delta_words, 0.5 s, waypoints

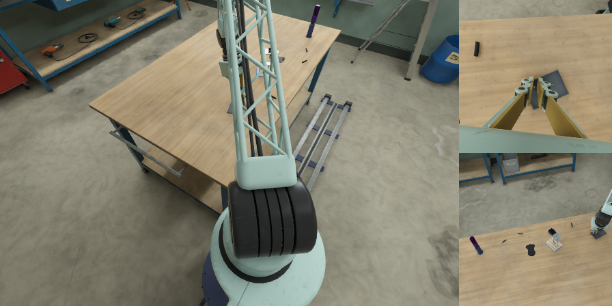R 68 795 924, 23 94 -25, -73 0 -69, 11. Base. Camera 825, 0 81 58, 100 0 0

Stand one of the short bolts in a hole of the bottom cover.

R right 0 close 11
